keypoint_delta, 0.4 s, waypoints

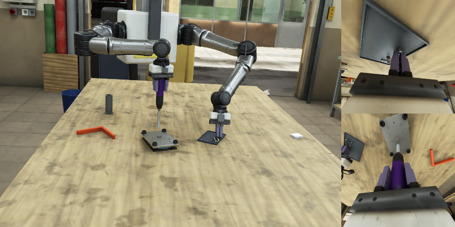R -22 378 1521, 1 100 0, -94 1 -35, 32. L 268 612 1613, -1 93 -37, 100 0 -2, 3. Base. Camera 633, 2 31 95, 100 -6 0

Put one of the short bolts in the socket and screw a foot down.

R502492492470501489530501512 L500491500495500500504500500 B500500500
